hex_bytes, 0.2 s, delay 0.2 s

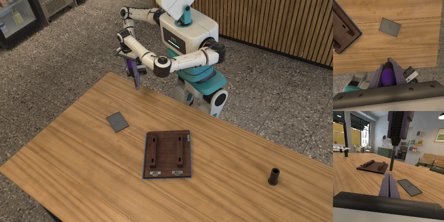R -320 1344 1448, 8 14 -99, -100 0 -8, 2. L -324 1206 1432, 0 100 0, -85 0 52, 31. Base. Camera 1479, -8 74 67, 99 10 0

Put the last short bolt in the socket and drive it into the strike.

800800800800800800FD67EE7F8836800800800D0C800800800
